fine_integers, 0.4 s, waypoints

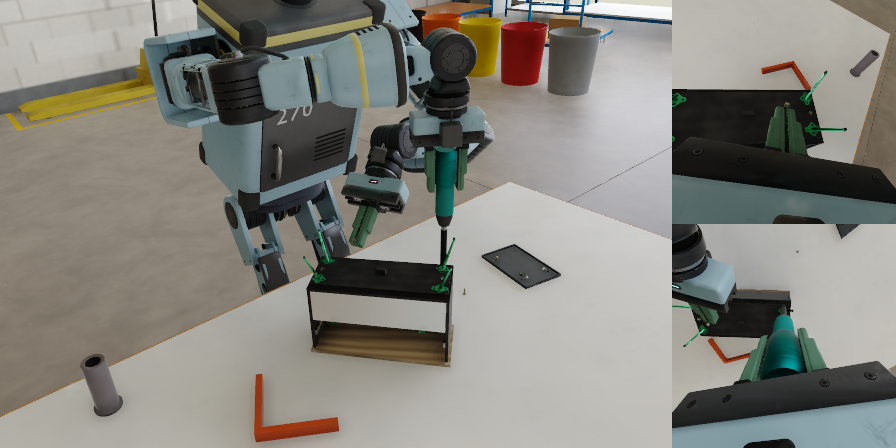R 547 -47 313, 2 -1 -100, 58 82 0, 36. L 438 -152 202, 33 -73 -60, -91 -41 1, 2. Base. Camera 1143 -685 716, -72 50 -48, 60 80 -7
54736,-4721,31345,9414,29756,-117,3640,43814,-15249,20189,20504,-13179,10247,187,0,0,0

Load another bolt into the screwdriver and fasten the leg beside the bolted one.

54722,-4705,30716,9428,29772,-129,0,44684,-17664,16637,20449,-13213,10390,0,-2,1,0
